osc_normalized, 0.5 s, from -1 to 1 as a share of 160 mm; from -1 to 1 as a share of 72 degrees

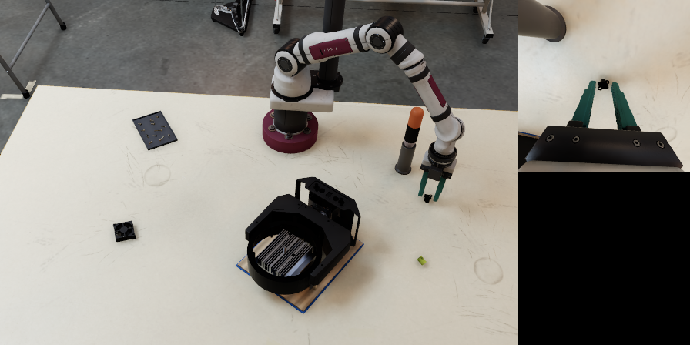R 236 393 30, 0 0 -100, 35 94 0, 30. Camera 1338 30 1267, -68 -6 -73, -9 100 0

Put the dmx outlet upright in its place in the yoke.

[0.001, -0.003, -0.023, 0.000, 0.000, 0.000, 0.42]
